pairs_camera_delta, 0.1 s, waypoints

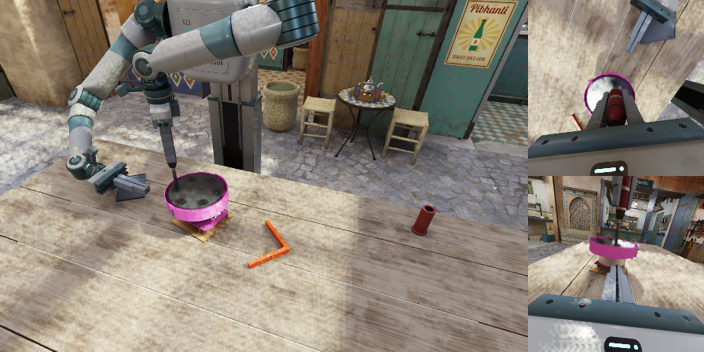R -394 43 968, 94 29 -20, -33 56 -76, 3. L -269 -61 849, -2 80 60, -27 -58 77, 30. Base. Camera 698, 2 -81 -59

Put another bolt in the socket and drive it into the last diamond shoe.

R: position x=-1 y=+0 z=+0 grip=+3 | L: position x=-2 y=-10 z=-6 rotation rx=+0.1 ry=+0.2 rz=+0.0 grip=-10 | base forward=+0 left=+0 turn_left=+0.0
